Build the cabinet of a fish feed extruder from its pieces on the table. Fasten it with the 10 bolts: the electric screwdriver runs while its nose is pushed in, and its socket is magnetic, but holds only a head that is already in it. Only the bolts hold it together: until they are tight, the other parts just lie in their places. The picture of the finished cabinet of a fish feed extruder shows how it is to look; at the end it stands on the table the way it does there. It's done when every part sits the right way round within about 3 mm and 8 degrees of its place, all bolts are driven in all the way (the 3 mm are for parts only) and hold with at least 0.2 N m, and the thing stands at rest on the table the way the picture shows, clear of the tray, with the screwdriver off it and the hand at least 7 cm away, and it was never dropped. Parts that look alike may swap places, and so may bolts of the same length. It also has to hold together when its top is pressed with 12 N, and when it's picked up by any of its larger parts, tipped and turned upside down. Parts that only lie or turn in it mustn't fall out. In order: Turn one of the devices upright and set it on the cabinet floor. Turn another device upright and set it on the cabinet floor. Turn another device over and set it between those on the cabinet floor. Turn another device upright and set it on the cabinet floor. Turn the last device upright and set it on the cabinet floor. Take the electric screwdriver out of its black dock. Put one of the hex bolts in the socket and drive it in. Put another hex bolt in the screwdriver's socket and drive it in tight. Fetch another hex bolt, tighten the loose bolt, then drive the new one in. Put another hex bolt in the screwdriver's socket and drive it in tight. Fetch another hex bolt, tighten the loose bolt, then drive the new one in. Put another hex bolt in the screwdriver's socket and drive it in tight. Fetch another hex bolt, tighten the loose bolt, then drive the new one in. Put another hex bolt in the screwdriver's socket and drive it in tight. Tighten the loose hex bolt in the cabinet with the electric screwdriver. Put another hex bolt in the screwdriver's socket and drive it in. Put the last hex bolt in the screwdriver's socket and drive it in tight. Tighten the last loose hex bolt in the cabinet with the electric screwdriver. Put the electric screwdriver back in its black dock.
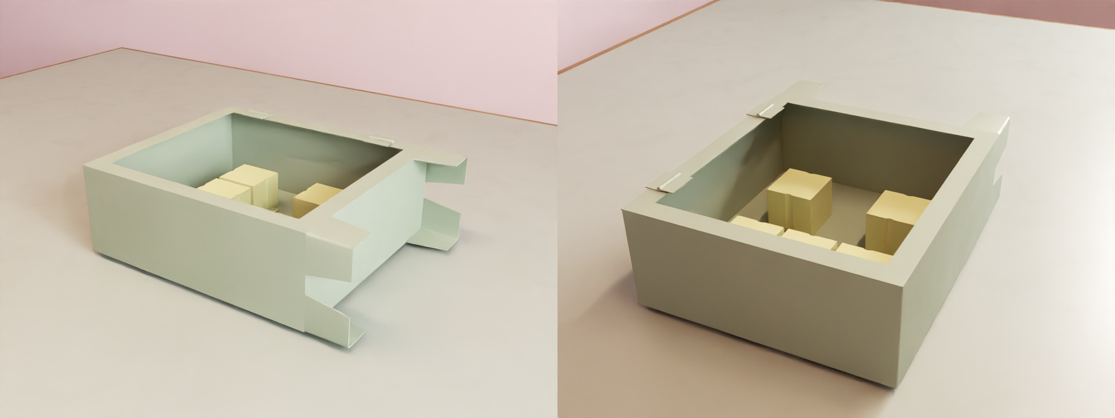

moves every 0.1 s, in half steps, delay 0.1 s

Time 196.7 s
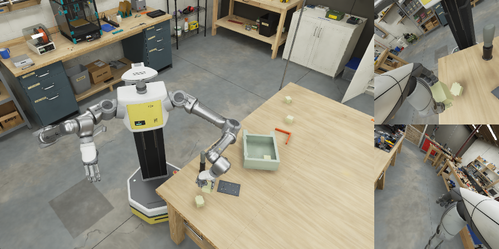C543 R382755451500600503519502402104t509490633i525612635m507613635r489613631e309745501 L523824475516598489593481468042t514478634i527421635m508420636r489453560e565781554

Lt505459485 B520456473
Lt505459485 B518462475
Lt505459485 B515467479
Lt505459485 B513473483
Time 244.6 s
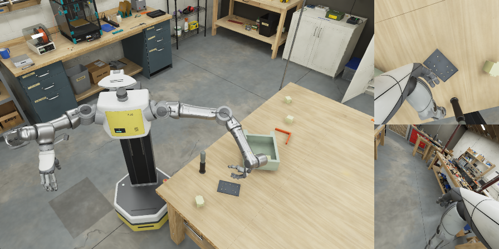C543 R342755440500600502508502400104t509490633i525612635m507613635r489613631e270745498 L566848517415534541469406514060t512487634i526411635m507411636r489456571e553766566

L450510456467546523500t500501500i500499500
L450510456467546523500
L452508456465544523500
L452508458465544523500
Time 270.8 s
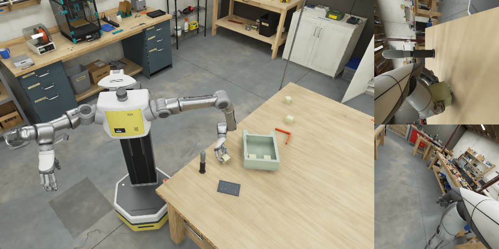C543 R341755440500600502508502400104t509490633i525612635m507613635r489613631e271746497 L564878574550565443576499565042t514479634i526421635m508421635r489454560e552761598

Lt497463488i498518496m499518495
Lt497474493i499513497m499512496
Lt499492499i500504499m500504499
Lt500501500i500499500m501500500
Lm500499500
Li500499500
Lt500500499m500499500
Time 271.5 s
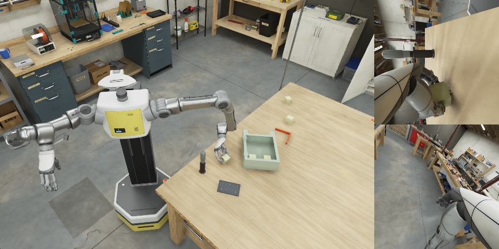C543 R342755440500600502508502400104t509490633i525612635m507613635r489613631e271746497 L564878574550565443576498565046t513481634i526419635m508419636r489454560e552761598

L498500502500500500500t499504500i500496500m500496500r500500501
Lt499507500i500492500m500492500r500502505
Lt499505500m499494499r500503507
Lt500501500i500498500m499499500r500502507
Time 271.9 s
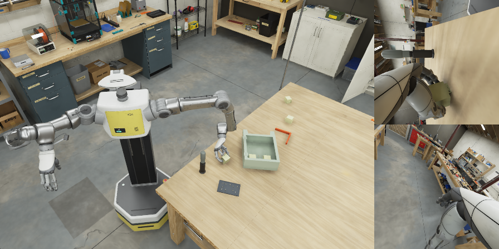C543 R342755440500600502508502400104t509490633i525612635m507613635r489613631e271746497 L564879574550566444576498565057t513486634i526413635m508412636r489455563e552761599

Lt500501500i500499500m499499500r500501506
Lt500502500m500498500
Lm500498500
L500496502r500500501
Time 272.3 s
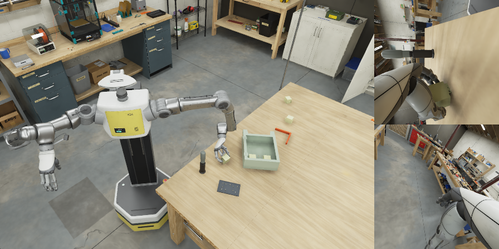C543 R342755440500600502508502400104t509490633i525612635m507613635r489613631e271746497 L564879574550566444576498565061t512488633i526411635m507410635r489457570e552761599

L498494502t500501500i499498500m500499500
L496490506t500501500m500498500
L492480508
L490466512i500499500
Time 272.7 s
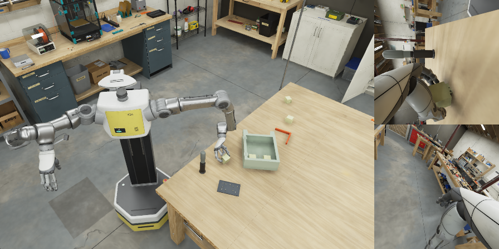C543 R342755440500600502508502400104t509490633i525612635m507613635r489613631e271746497 L563877575550566444576498565064t512489633i525409635m507409635r489457571e552760598

L489452516
L495440520
L505434524
L521436533
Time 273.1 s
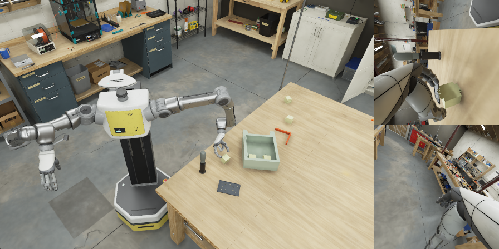C543 R342755440500600502508502400104t509490633i525612635m507613635r489613631e271746497 L562867578550566444576498565065t512489633i525409635m507408635r489457571e551752597

L536444546
L552456556
L563466565
L569470569
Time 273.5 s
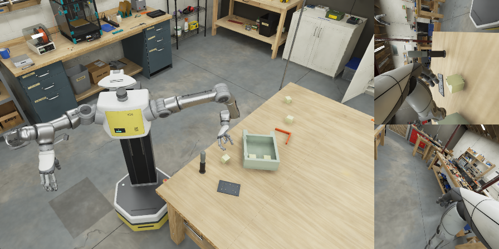C543 R342755440500600502508502400104t509490633i525612635m507613635r489613631e271746497 L571857587550566444576498565065t512489633i525408635m507408635r489457571e550745596

L567474569
L560478559
L548484548
L533488533
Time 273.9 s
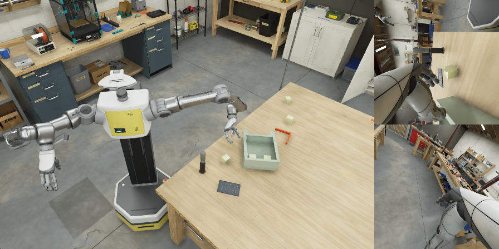C543 R342755440500600502508502400104t509490633i525612635m507613635r489613631e271746497 L584852600549566443576499565065t512489633i525408635m507408635r489457571e550750600

L519494521
L510498510
hold
hold
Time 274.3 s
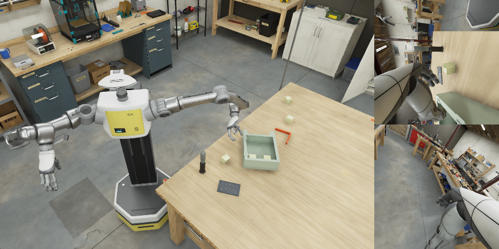C543 R342755440500600502508502400104t509490633i525612635m507613635r489613631e271746497 L588851603550566443576499565065t512489633i525408635m507408635r489457571e550753603

L498498502
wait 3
B500494500
B501480499
B503464499
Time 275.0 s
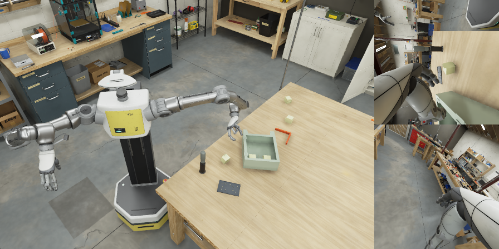C543 R342754440500600502508502400104t509490633i525612635m507613635r489613631e270746497 L588851603550566444576498565065t512489633i525408635m507408635r489457571e550753603

B504452499
B504448498
B503451498
B502462499
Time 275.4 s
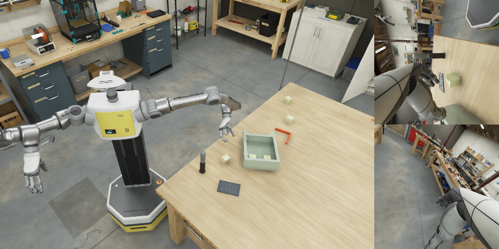C543 R322755437501600503507503400104t509490633i525612635m507613635r489613631e252746495 L569850599550565443576498565065t512489633i525408635m507408635r489457571e532752598

B501478500
hold
hold
hold
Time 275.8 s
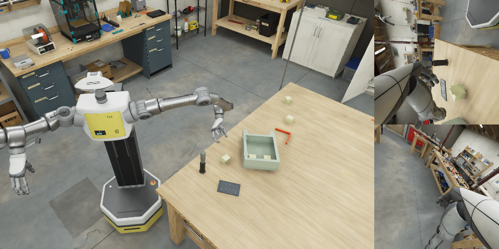C543 R311755436501600502507502400104t509490633i525612635m507613635r489613631e242746493 L559850598550565443576498565065t512489633i525408635m507408635r489457571e522753597

hold
hold
hold
hold
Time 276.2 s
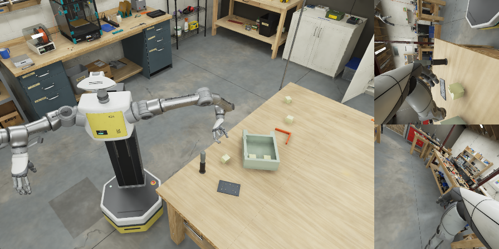C543 R312755436500600502507502400104t509490633i525612635m507613635r489613631e242746493 L560851597550566443576498565065t512489633i525408635m507408635r489457571e522753597

hold
hold
hold
hold
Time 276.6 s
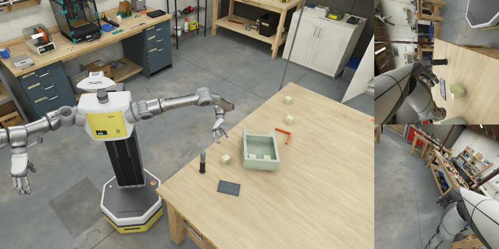C543 R313754436500600502507502400104t509490633i525612635m507613635r489613631e242746493 L560851598550566443576498565065t512489633i525408635m507408635r489457571e522753597

hold
hold
hold
hold
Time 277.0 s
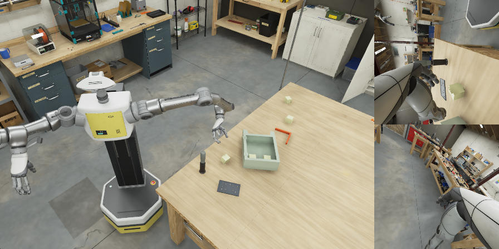C543 R312755436500600502507502400104t509490633i525612635m507613635r489613631e242746493 L560851598550566443576498565065t512489633i525408635m507408635r489457571e522753597

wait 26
L500498500
L504494494496498498500
L511490482492496496500
L521482467486490491500
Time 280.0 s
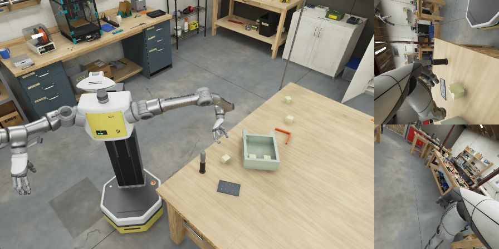C543 R312755436500600502507502400104t509490633i525612635m507613635r489613631e242746493 L560851597550565443576499565065t512489633i525408635m507408635r489457571e522753597

L532476451480486489500
L545470438477482487500
L553466428471480485500
L559462424469476483500
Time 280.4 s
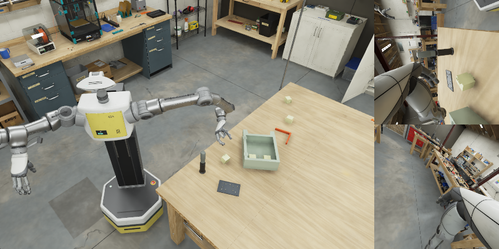C543 R312755436500600502507502400104t509490633i525612635m507613635r489613631e242746493 L567846587560554441570502572065t512489633i525408635m507408635r489457571e522752596

L563460427467472481500
L567456429467470481500
L569454431465468481500
L569450435465464483500
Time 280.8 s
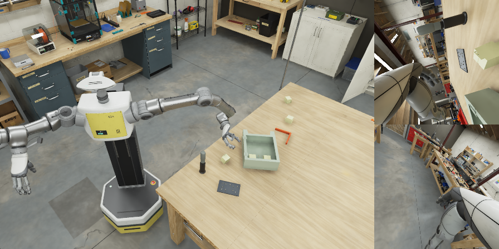C543 R312755436500600502507502400104t509490633i525612635m507613635r489613631e242746493 L582838571576533444556512582065t512489633i525408635m507408635r489457571e522751594

L568448443463460482500
L570444451463456482500
L568444461463452484500
L565444471463450486500
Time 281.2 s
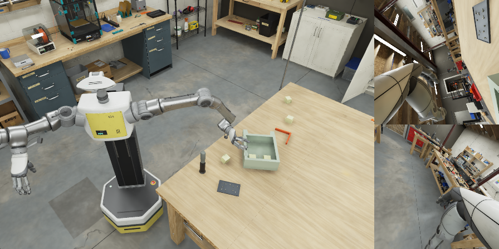C543 R312755436500600502507502400104t509490633i525612635m507613635r489613631e242746493 L598827558592510462534528590065t512489633i525408635m507408635r489457571e523752592

L563444485464450489500
L560446496466448493500
L556448506466446495500
L547456514468444497500
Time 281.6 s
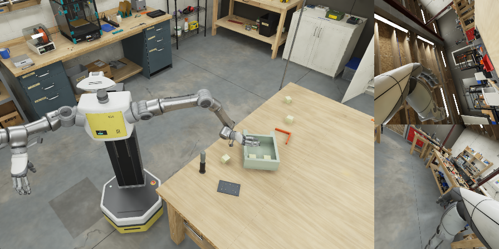C543 R313755436500600502507502400104t509490633i525612635m507613635r489613631e242746493 L612815555600498495505549587065t512489633i525408635m507408635r489457571e523752590

L541464522468444501500
L533476531470444503500
L524486537472444507500
L514500541472444511500
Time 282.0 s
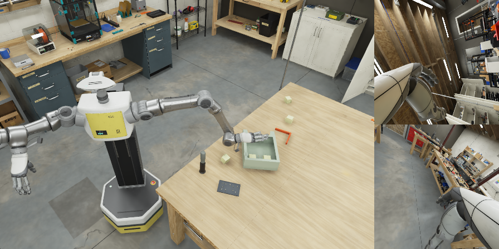C543 R312755436500600502507502400104t509490633i525612635m507613635r489613631e242746493 L622808560594501534474567569065t512489633i525408635m507408635r489457571e523752588

L508510542471446513500
L496524544471446515500
L486532541471446519500e503522484
Re502500498 L474544537473448523500
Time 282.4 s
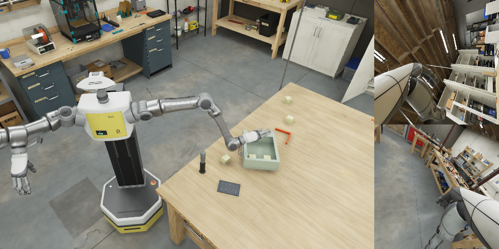C543 R312755436500600502507502400104t509490633i525612635m507613635r489613631e242746493 L624811570574519564446575539065t512489633i525408635m507408635r489457571e524755587

L467550531473448525500
L457556524473450527500
L449566518471452531500
L440564508471456533500
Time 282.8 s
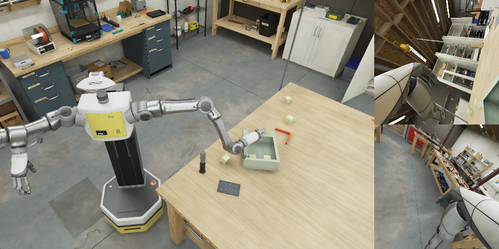C543 R312755436500600502507502400104t509490633i525612635m507613635r489613631e242746493 L617822577542544579426567502065t512489633i525408635m507408635r489457571e524760584

L430566497471458533500
L422566489473462535500
L423562481475464535500
L421556475475468535500
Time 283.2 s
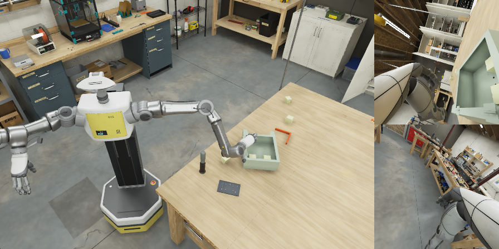C543 R312755436500600502507502400104t509490633i525612635m507613635r489613631e242746493 L603837576506566575417546467065t512489633i525408635m507408635r489457571e525763582

L421556471475472533500e501512486
Re502502496 L421552467477476531500
L423552463479478531500
L431552465481482527500
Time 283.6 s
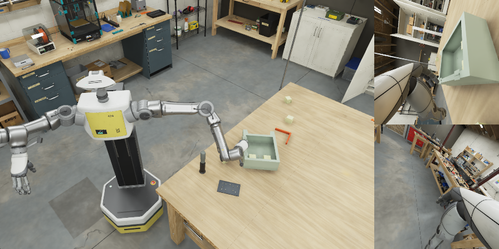C543 R312754436500600502507502400104t509490633i525612635m507613635r489613631e241745494 L586849570477576561419519445065t512489633i525408635m507408635r489457571e525765580

L447538468485486521500
L463530478489490514500
L476518489494494510500
L488508498496498504500
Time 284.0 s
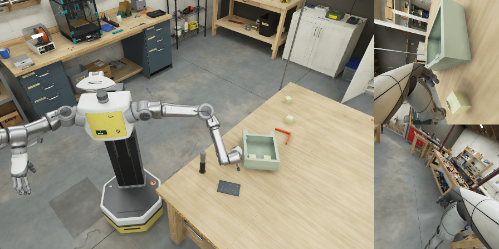C543 R313755436500600502507502400104t509490633i525612635m507613635r489613631e242746493 L574859563459576550423501436065t512489633i525408635m507408635r489457571e525770579

L494502500
hold
hold
hold
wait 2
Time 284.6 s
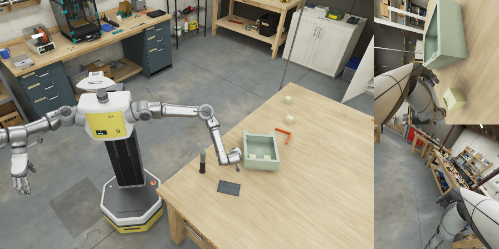C543 R312755436500600502507502400104t509490633i525612635m507613635r489613631e242746493 L573860562457576548424498435065t512489633i525408635m507408635r489457571e525771579

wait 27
L496502504
L494510508
L490522512
L487534515
L485544519
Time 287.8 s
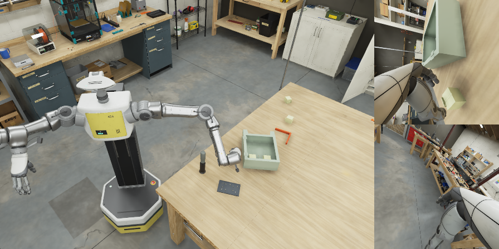C543 R312755436500600502507502400104t509490633i525612635m507613635r489613631e242746493 L572863563457576548424498435065t512489633i525408635m507408635r489457571e524772580

L483548521
L483546519
L485540517
L487530513
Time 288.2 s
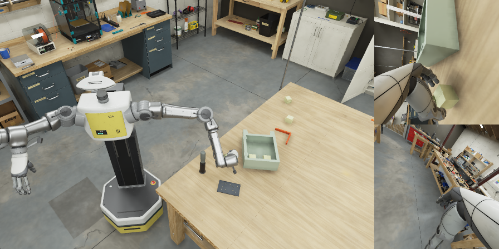C543 R313755436500600502507502400104t509490633i525612635m507613635r489613631e242746493 L569873567457576548424498435065t512489633i525408635m507408635r489457571e524778581

L492516510
L496506504
L498500502
hold
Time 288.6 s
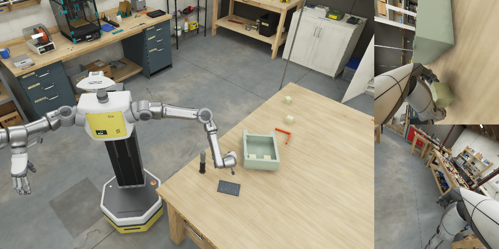C543 R312755436500600502507502400104t509490633i525612635m507613635r489613631e242746493 L568877568457576548424498435065t512489633i525408635m507408635r489457571e523781582

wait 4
Lt500497501i500503500m500502500
Lt501493501i500506500m500506500
Lt502490500i500509500m500509500
Lt502490500i500510500m500510500
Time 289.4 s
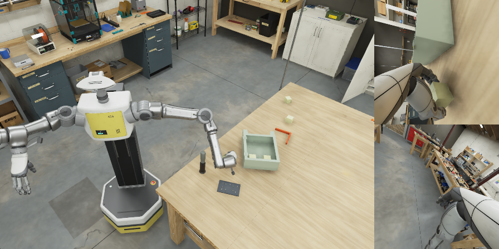C543 R312755436500600502507502400104t509490633i525612635m507613635r489613631e242746493 L568877568457576548424498435062t512488634i525410635m507409635r489457571e523781582

Lt502490500i500510500m500511500
Lt500501500i500501500m500504500
Lt501484496i499507498m499507497r500500498
Lt503467490i498515496m499514494r500500497
